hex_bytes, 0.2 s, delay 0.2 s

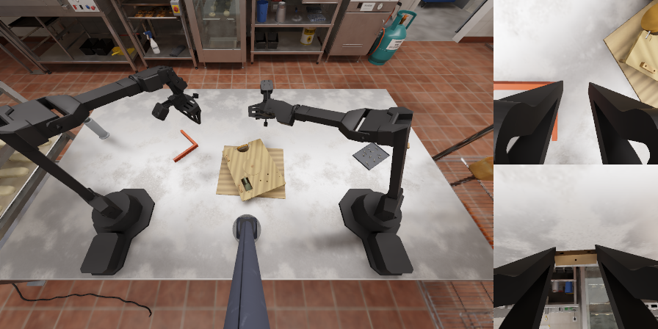R 80 555 595, -2 76 65, -100 2 -5, 33. L -207 497 494, 20 98 -2, 70 -16 -69, 22. Head 0 60. Camera 1412, 0 87 50, 100 0 0

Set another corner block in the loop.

81C9A6755779741684A548B28C27B868B7DE8C7A9E800800
